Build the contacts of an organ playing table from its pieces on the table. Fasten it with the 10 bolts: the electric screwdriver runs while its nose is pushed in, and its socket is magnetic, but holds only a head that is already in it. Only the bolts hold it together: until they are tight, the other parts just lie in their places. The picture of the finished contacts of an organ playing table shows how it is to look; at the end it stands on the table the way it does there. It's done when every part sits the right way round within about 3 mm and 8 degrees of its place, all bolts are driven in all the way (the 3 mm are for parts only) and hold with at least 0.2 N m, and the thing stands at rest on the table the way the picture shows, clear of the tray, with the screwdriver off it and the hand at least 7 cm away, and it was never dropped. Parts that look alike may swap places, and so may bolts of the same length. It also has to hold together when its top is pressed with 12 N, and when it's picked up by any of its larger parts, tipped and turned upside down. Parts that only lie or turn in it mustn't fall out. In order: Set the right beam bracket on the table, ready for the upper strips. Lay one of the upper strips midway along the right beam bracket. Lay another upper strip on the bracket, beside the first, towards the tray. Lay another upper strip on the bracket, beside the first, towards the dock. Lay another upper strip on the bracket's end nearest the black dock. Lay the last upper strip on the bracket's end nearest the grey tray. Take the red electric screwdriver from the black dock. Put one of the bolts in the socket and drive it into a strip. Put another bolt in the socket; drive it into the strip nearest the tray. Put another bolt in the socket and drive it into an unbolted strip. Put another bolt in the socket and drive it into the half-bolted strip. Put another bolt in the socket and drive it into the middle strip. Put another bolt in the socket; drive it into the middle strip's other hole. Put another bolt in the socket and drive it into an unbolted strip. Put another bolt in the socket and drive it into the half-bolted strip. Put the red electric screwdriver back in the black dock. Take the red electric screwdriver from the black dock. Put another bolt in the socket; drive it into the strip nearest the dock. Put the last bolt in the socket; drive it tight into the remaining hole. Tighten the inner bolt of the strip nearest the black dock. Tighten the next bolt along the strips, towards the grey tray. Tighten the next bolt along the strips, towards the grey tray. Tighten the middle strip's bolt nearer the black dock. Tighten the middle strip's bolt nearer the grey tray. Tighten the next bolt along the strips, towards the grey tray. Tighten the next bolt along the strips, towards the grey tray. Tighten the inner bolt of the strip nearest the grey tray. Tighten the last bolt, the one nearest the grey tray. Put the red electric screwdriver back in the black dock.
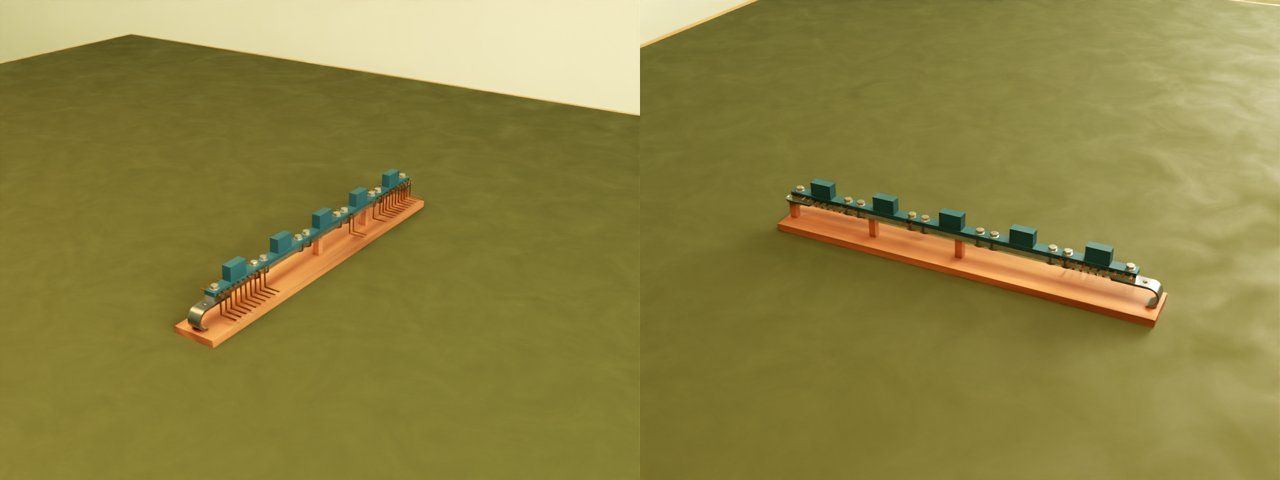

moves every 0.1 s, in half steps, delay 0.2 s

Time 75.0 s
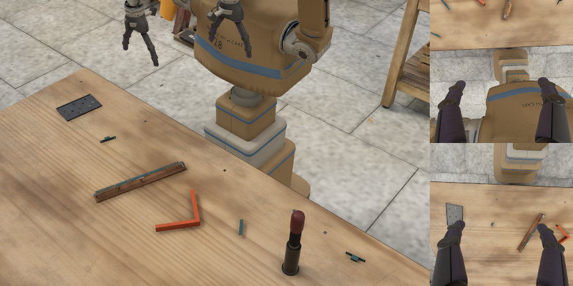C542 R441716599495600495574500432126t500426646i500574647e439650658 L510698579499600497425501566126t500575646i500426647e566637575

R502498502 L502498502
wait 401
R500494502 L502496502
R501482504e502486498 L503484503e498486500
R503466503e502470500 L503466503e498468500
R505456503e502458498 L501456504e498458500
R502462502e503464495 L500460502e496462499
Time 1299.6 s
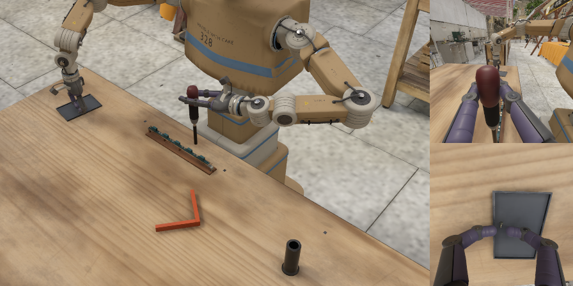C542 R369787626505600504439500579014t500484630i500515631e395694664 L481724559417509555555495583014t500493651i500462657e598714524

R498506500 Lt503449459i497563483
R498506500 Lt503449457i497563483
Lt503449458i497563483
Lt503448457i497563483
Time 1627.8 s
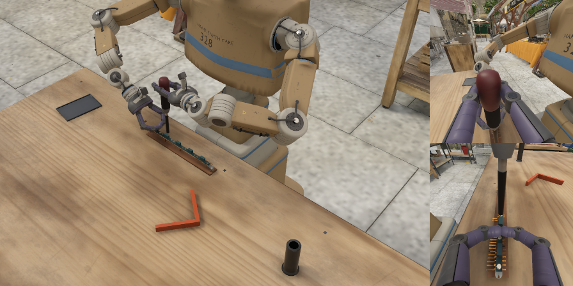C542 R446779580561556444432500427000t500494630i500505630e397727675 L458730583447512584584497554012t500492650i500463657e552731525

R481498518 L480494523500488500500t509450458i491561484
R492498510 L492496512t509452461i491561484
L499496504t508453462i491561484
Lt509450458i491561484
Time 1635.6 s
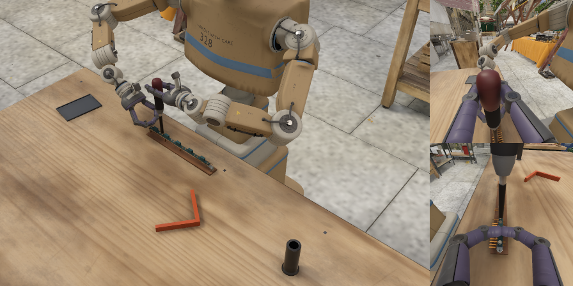C542 R441779585561555444432500426000t500494630i500505630e396724681 L452735588442513580581496559012t500492650i500463657e549734528

Lt509453462i491561484
Lt509452461i491561484
Lt509453462i491561484
Lt509450458i491561484
Lt509450457i491561484
Lt509452461i491561484
Lt509451459i491561484
Lt509451458i491561484
Lt509449456i491561484
Lt509451459i491561484
Lt509451458i491561484
Lt509452460i491561484
Lt509450457i491561484
Lt509453461i491561484
Lt509452461i491561484
Lt509451458i491561484
L504498499t509450458i491561484
L504502499t509451459i491561484
L504506501t509452461i491561484
L502502502t509450458i491561484
L500502502t509452461i491561484
Lt509451459i491561484
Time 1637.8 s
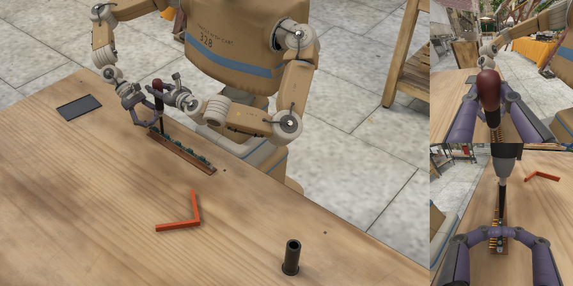C542 R441779585561555444432500426000t500494630i500505630e396724681 L452736587442513580581496559012t500492650i500463657e549735528

Lt509451459i491561484
Lt509450458i491561484
Lt509451459i491561484
Lt509451459i491561484
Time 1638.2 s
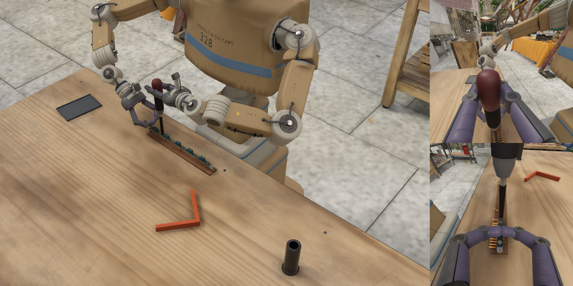C542 R441779585561555444432500426000t500494630i500505630e396724681 L452736587442513580581496559012t500492650i500463657e549735528

Lt509449456i491561484
Lt509450458i491561484
Lt509453462i491561484
Lt509450458i491561484
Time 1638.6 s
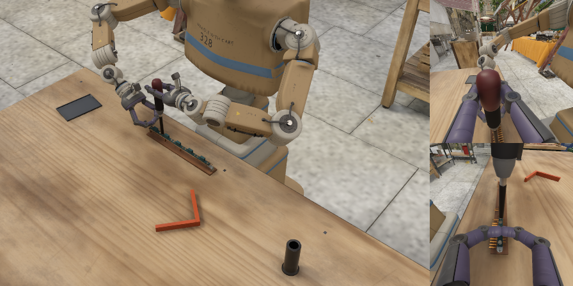C542 R441779585561555444432500426000t500494630i500505630e396724681 L452736587442513580581496559012t500492650i500463657e549735528

Lt509452461i491561484
Lt509451459i491561484
Lt509452461i491561484
Lt509450458i491561484
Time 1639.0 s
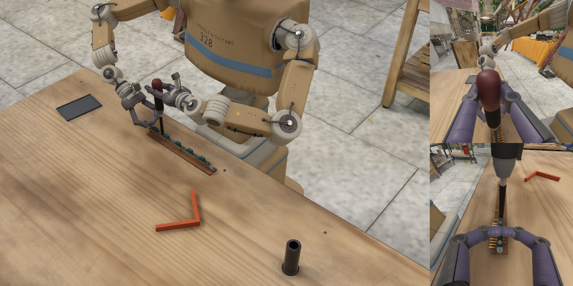C542 R441779585561555444432500426000t500494630i500505630e396724681 L452736587442513580581496559012t500492650i500463657e549735528

Lt509451458i491561484
Lt509452461i491561484
Lt509451459i491561484
Lt509451458i491561484
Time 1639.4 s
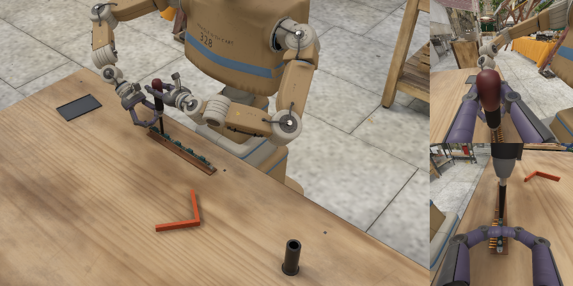C542 R441779585561555444432500426000t500494630i500505630e396724681 L452736587442513580581496559012t500491650i500463657e549735528

Lt509452460i491561484
Lt509450457i491561484
Lt509453461i491561484
Lt509452460i491561484
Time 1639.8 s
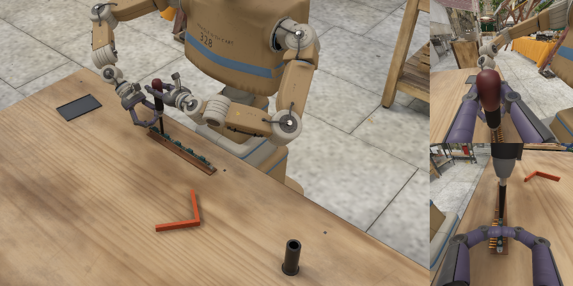C542 R441779585561555444432500426000t500494630i500505630e396724681 L452736587442513580581496559012t500491650i500463657e549735528

L502502502500500500500t509451458i491561484
L501500504500490500500t509450457i491561484
L499500506500476500500t509453461i491561484
L499500506500468500500t509452460i491561484
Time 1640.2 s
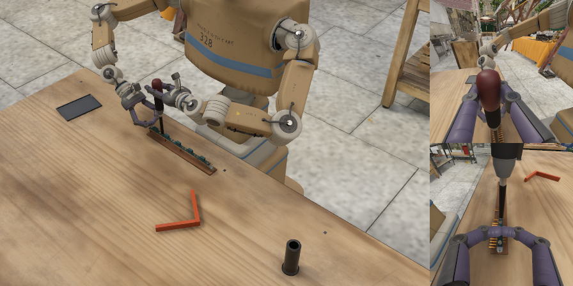C542 R441779585561555444432500426000t500494630i500505630e396724681 L452736588442513580580497559012t500491650i500463657e549735528

L499500504500468500500t509450458i491561484
L500500502500488500500t509450458i491561484
L504500499500514500500t509449456i491561484
L505502497502530500500t509451459i491561484
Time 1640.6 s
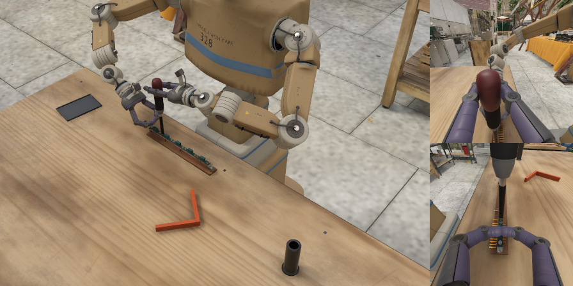C542 R441779585561555444432500426000t500494630i500505630e396724681 L451736588427514567567497574012t500492650i500463657e555740529

L507502496502536500500t509452461i491561484
L508500498500536500500t509450458i491561484
L508500498500536500500t509451458i491561484
L506496499500534500500t509451459i491561484
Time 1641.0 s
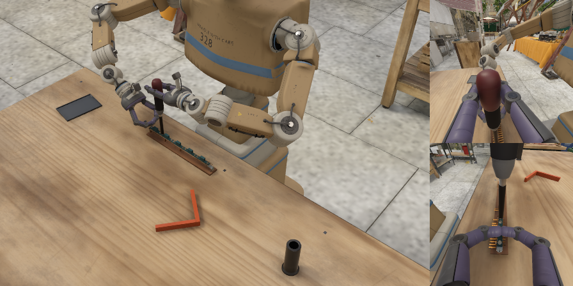C542 R441779585561556444432500426000t500494630i500505630e396724681 L452736588442513581581497558012t500492650i500463657e550736528

L505496497500530500500t509450458i491561484
L504498499500508500500t509452460i491561484
L501498504498484500500t509450458i491561484
L501498506498470500500t509453462i491561484
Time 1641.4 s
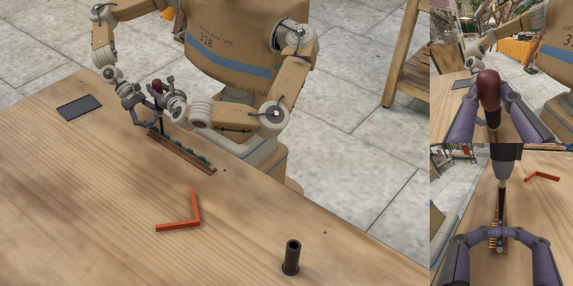C542 R441779585561555444432500426000t500494630i500505630e396724681 L454736588461513591592496540012t500492650i500463657e540727528

L501496504500468500500t509450458i491561484
L500496500500478500500t509451459i491561484
L500496500500488500500t509452461i491561484
Lt509450458i491561484
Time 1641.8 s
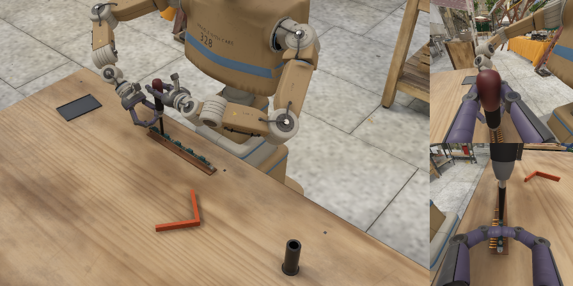C542 R441779585561556444432500426000t500494630i500505630e396724681 L452736588445513582583496556012t500492650i500463657e546734528

Lt509452461i491561484
Lt509451459i491561484
Lt509451459i491561484
Lt509450458i491561484
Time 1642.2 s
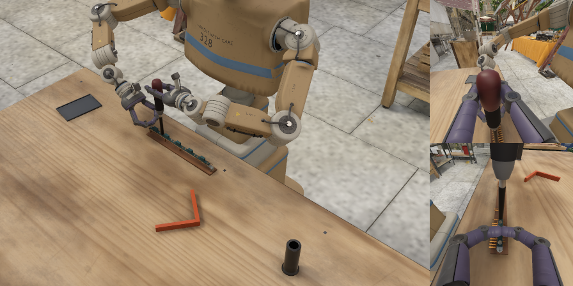C542 R441779585561555444432500426000t500494630i500505630e396724681 L452736588442514580581496559012t500492650i500463657e549736528

Lt509451459i491561484
L502500502t509452460i491561484
L502508502t509450458i491561484
L502514502t509451459i491561484
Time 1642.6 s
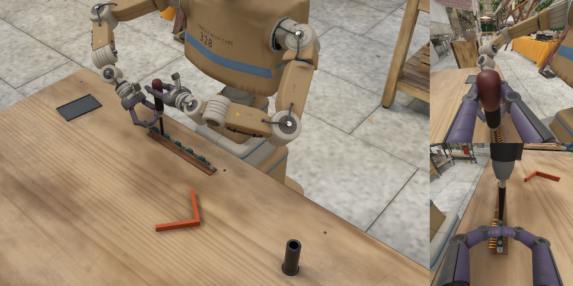C542 R441779585561555444432500426000t500494630i500505630e396724681 L452736588442513580581496559012t500492650i500463657e549736528

L502514502t509450458i491561484
L502512502t509452461i491561484e502498500
Lt509449456i491561484
L504510499t509451459i491561484
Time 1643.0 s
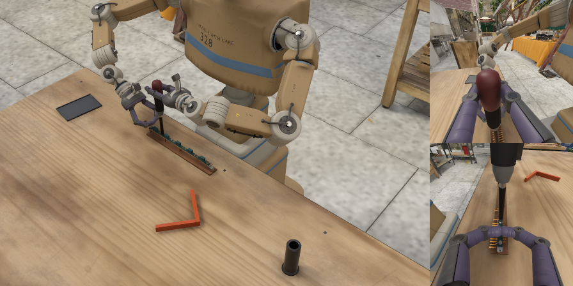C542 R441779585561555444432500426000t500494630i500505630e396724681 L452737588442513580581497559012t500492650i500463657e549736529

Lt509452461i491561484
L504510499502500498500t509450458i491561484
Lt509451459i491561484
Lt509452461i491561484
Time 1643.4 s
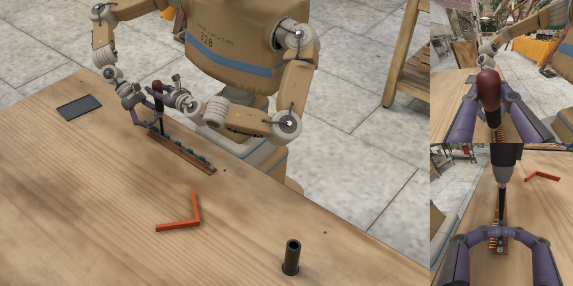C542 R441779585561555444432500426000t500494630i500505630e396724681 L452737588442513580581498559012t500492650i500463657e549736528

Lt509451459i491561484
Lt509451459i491561484
Lt509450458i491561484
Lt509452460i491561484
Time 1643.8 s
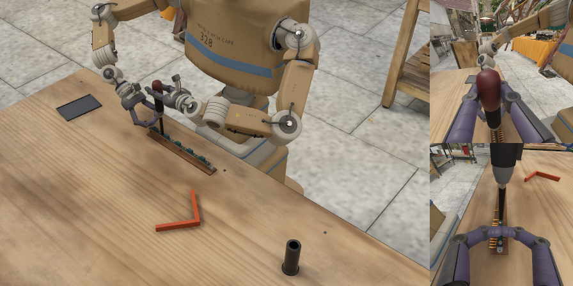C542 R441779585561555444432500426000t500494630i500505630e396724681 L452737588442513580581497559012t500492650i500463657e549736528

Lt509450457i491561484
Lt509451460i491561484
Lt509453461i491561484
Lt509453462i491561484
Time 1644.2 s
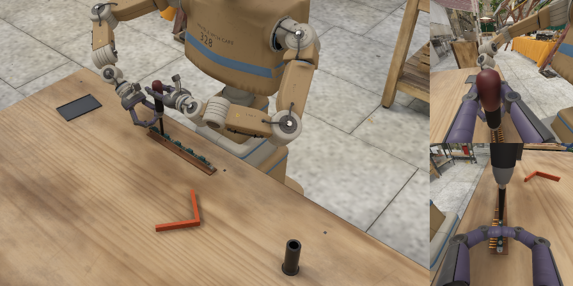C542 R441779585561555444432500426000t500494630i500505630e396724681 L452738588442513580581497559012t500492650i500463657e549736528

Lt509450458i491561484
Lt509452461i491561484
Lt509451459i491561484
Lt509452461i491561484
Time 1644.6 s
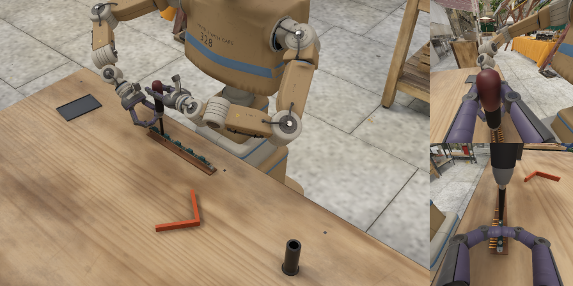C542 R441779585561555444432500426000t500494630i500505630e396724681 L452738588442513580581497559012t500492650i500463657e549736528

Lt509450459i491561484
Lt509451459i491561484
Lt509450458i491561484
Lt509451459i491561484
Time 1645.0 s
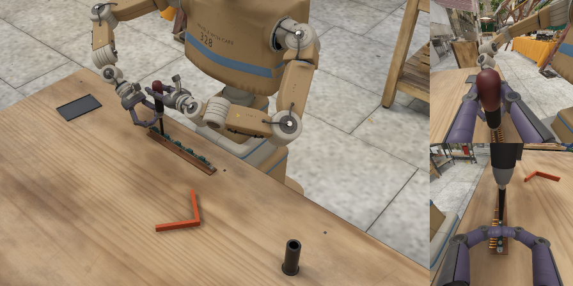C542 R441779585561555444432500426000t500494630i500505630e396724681 L452738588442513580581497559013t500492650i500463657e549736528

Lt509453462i491561484
Lt509450458i491561484
Lt509450458i491561484
Lt509450458i491561484
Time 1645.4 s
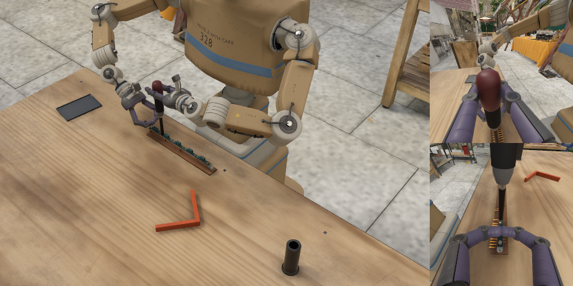C542 R441779585561555444432500426000t500494630i500505630e396724681 L452738588442513580581497559012t500492650i500463657e549736528

Lt509452461i491561484
Lt509449456i491561484
Lt509451459i491561484
Lt509453462i491561484
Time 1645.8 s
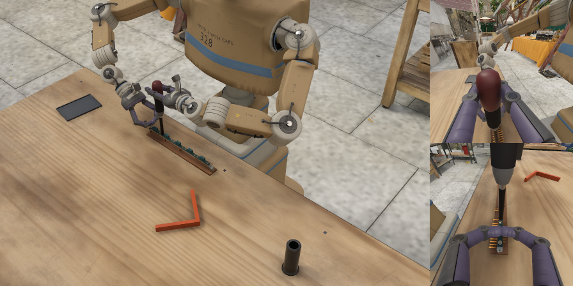C542 R441779585561555444432500426000t500494630i500505630e396724681 L452738588442513581581497559012t500492650i500463657e549736528

Lt509451459i491561484
Lt509450458i491561484
Lt509450458i491561484
Lt509450458i491561484
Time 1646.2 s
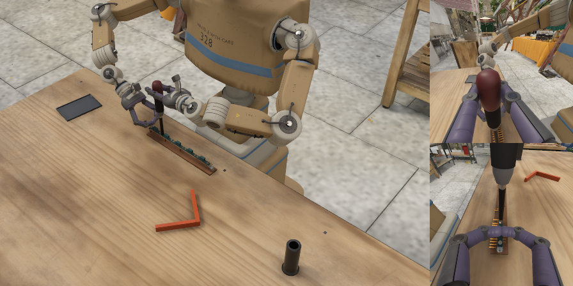C542 R441779585561555444432500426000t500494630i500505630e396724681 L452738588442513581581497559012t500492650i500463657e549736528

Lt509452461i491561484
Lt509450459i491561484
Lt509452460i491561484
Lt509449456i491561484
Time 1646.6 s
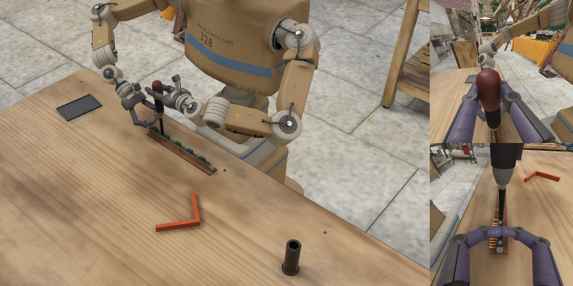C542 R441779585561555444432500426000t500494630i500505630e396724681 L452738588442513581581497559012t500492650i500463657e549736528

Lt509450458i491561484
Lt509453462i491561484
L509502496505500503500t509451459i491561484
L518498488508500507500t509453462i491561484
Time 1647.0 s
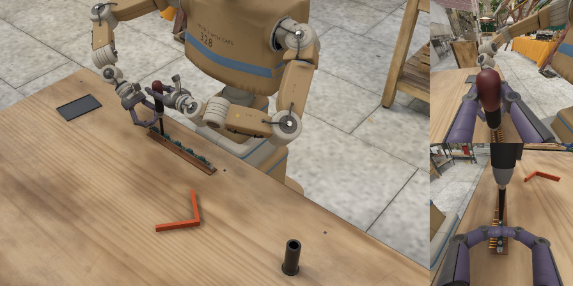C542 R441779585561555444432500426000t500494630i500505630e396724681 L452738588442513580581497559012t500492650i500463657e549736528

L531500475515500515500t509450458i491561484
L542504465523500522500t509450458i491561484
L548512457526500527500t509452460i491561484
L548518457526502527500t509452462i491561484
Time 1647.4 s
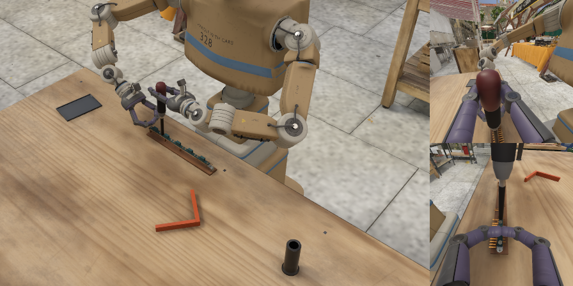C542 R441779585561555444432500426000t500494630i500505630e396724681 L456737584441502581581499559012t500492650i500463657e553738529

L547520461526502527500t509450458i491561484
L542520467526500525500t509452461i491561484
L524508480t509449457i491561484
L505490497502500502500t509451460i491561484
